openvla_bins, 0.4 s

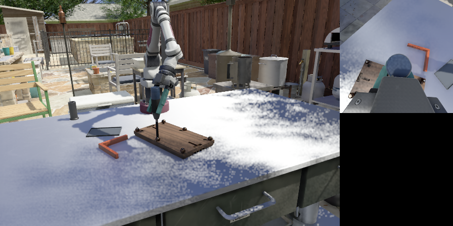R -59 -11 961, -31 93 -18, -81 -16 56, 34. Camera 444, -3 -95 -31

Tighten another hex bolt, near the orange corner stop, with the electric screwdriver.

128 125 127 128 128 128 0
